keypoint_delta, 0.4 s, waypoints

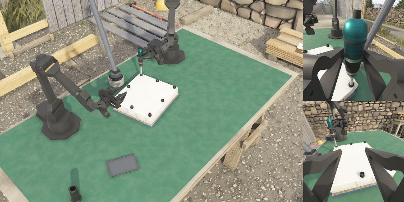R -169 1079 1259, 67 13 73, 74 1 -68, 48. L -83 1070 1570, -92 21 -34, -35 0 94, 31. Camera 1271, -1 67 74, 100 1 0

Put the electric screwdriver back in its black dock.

R576471506472529511497531501 L500497499501500496499501504
